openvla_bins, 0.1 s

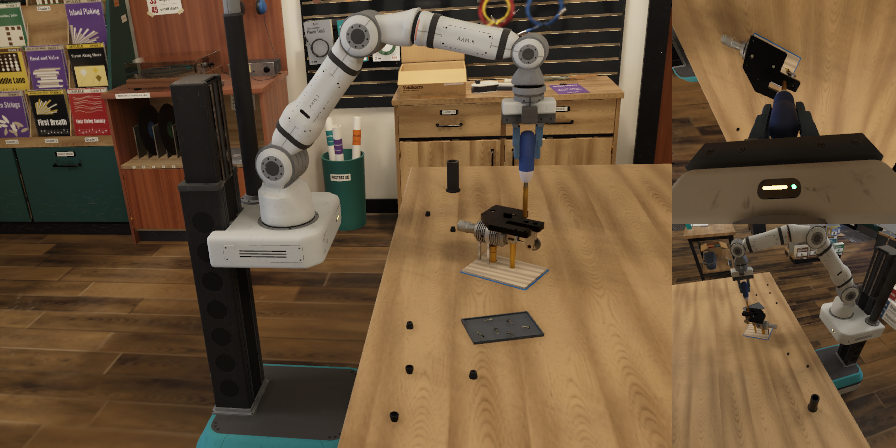R 429 -160 1500, 7 92 38, 98 0 -20, 34. Base. Camera 758, -7 -92 -38

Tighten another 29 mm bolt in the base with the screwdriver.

125 125 136 128 128 128 1 128 128 128
